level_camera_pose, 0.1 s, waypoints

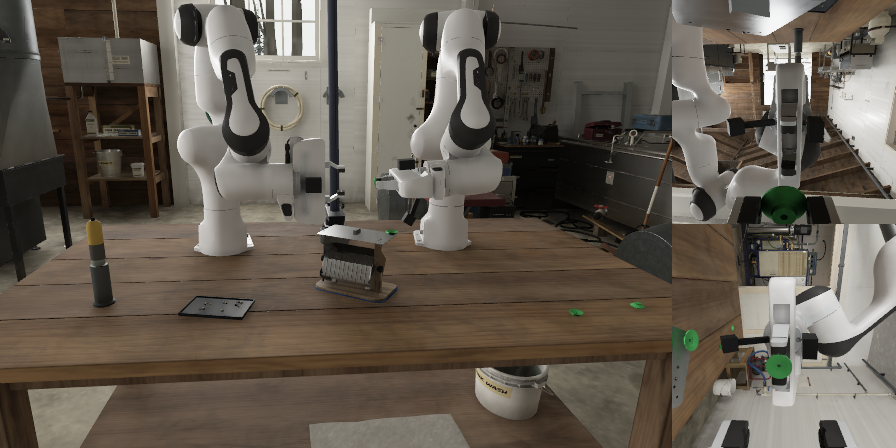R 10 192 1075, 100 0 9, 0 -100 0, 45. L 106 197 1082, -100 8 -2, 2 0 -100, 29. Camera 473, 0 27 96, 100 -1 0
R502548519600500509500400500045 L526549521400508498502500400029

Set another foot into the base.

R505547519600500508500400500045 L517547520400500491509500400022
